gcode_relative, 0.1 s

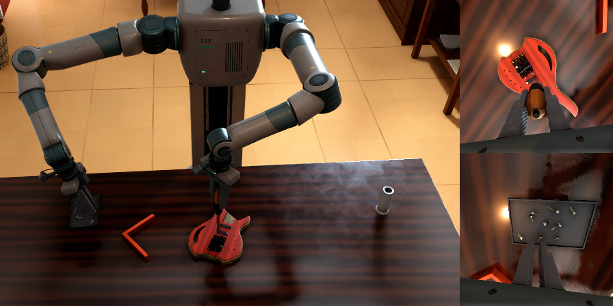R 482 -478 36, 7 30 -95, -100 6 -6, 9. L 600 -41 175, 1 -1 -100, -74 -67 0, 27. Base. Camera 1805 -134 1547, -72 7 -69, 8 100 3

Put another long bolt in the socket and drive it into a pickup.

T1 G91 G1 X-0.4 Y1.3 Z-1.4 A0.5 B0.9 C-2.4 S9.7
T2 G91 G1 X0.0 Y0.0 Z0.0 A0.0 B0.0 C0.0 S0.0
